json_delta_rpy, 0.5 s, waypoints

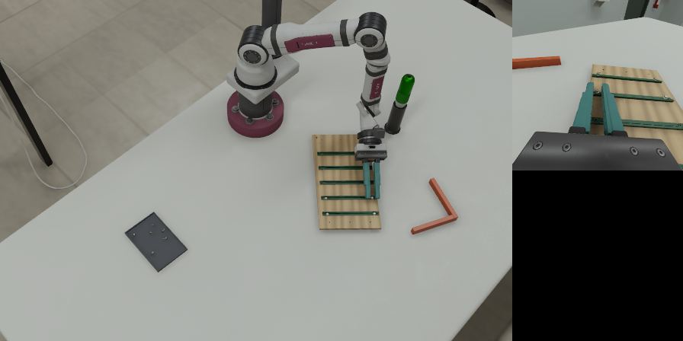R 433 16 29, 66 -65 -38, -70 -71 1, 13. Camera 769 -769 1345, -39 39 -83, 71 71 0

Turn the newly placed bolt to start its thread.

{"arm": {"position": {"x": 8.4, "y": 0.4, "z": 27.1}, "rotation": {"roll": 2.7, "pitch": 3.1, "yaw": 1.5}, "grip": 0.16}}
